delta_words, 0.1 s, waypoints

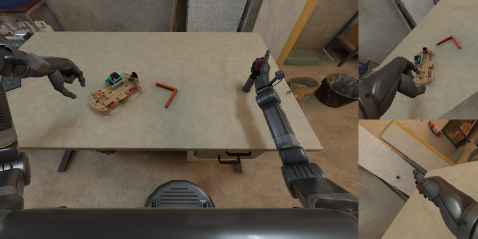R 333 424 588, -58 -1 82, 82 -2 58, 0, tips 68 94 79, 22 60 94, 5 57 92, -12 57 91, -32 67 90. L -329 332 322, 0 100 0, -17 0 -98, 23, tips 15 -21 124, 16 -74 126, 6 -44 74, -10 -40 66, -21 -39 60. Base. Head 0 55. Camera 590, 0 85 53, 100 0 0

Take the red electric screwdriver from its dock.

R down 1 near 2 tipnear 1 cw 1t496502500i500498498m500500498r500499498l501497497 L near 1 tipaway 0 open 1t500500500i500500500m500500499r500500500l500500500 B500499500 E497500
